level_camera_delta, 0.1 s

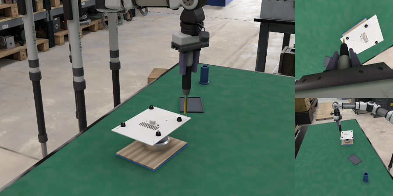R 126 394 1118, -3 100 5, -85 0 -53, 34. Base. Camera 670, 0 40 92, 100 1 0

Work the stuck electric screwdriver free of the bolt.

R501505500500500500466 B500500500
